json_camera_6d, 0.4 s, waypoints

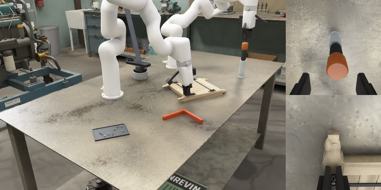R 232 -23 1392, 16 88 45, -35 -37 86, 6. L 648 -371 1636, 3 92 39, -64 32 -70, 62. Camera 596, -3 -92 -39
{"right": {"position": [0.232, -0.023, 1.392], "rotation": [-0.922, 0.294, -0.251, -0.352, -0.371, 0.859], "gripper": 0.006}, "left": {"position": [0.648, -0.371, 1.636], "rotation": [0.769, 0.227, -0.598, -0.639, 0.320, -0.700], "gripper": 0.062}}

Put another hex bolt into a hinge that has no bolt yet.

{"right": {"position": [0.232, -0.020, 1.394], "rotation": [-0.922, 0.293, -0.252, -0.352, -0.372, 0.859], "gripper": 0.000}, "left": {"position": [0.648, -0.371, 1.636], "rotation": [0.769, 0.227, -0.598, -0.639, 0.320, -0.700], "gripper": 0.062}}
